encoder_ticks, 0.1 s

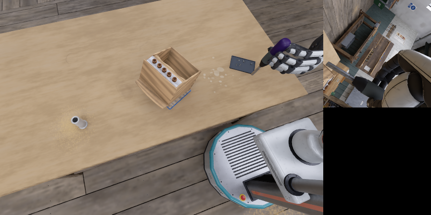R joints 18 -1 128 -53 -140 14, 436 167 346, 50 87 -3, -87 50 0, 30, tips 22 43 175, 29 94 177, 6 95 177, -17 96 174, -40 94 155. Torso joints 415. Base. Camera 198 706 838, 32 -14 -94, -32 -95 3
2258,2039,3509,1441,452,2210,30,22,43,175,29,94,177,6,95,177,-17,96,174,-40,94,155,415,0,0,2048

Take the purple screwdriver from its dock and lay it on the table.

2258,2039,3508,1441,451,2211,15,20,65,168,29,79,173,6,89,176,-17,93,173,-39,95,155,415,0,0,2048
